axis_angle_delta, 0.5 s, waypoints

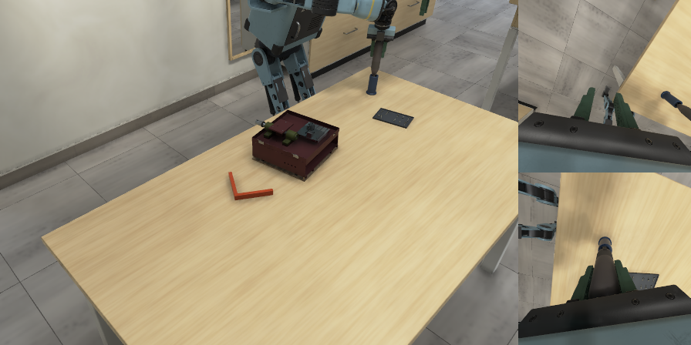R 467 0 951, 0 0 -100, 87 49 0, 36. L 463 365 1047, 0 0 -100, 22 -97 0, 35. Base. Camera 1417 -1687 1768, -55 55 -62, 71 70 0

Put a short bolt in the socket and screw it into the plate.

right position: -0.1 -0.7 9.4; rotation: 0.75 -0.64 -0.15 0.1; gripper: 0.0
left position: 3.7 -9.6 0.0; gripper: 2.8
base: 0.0 0.0 0.0
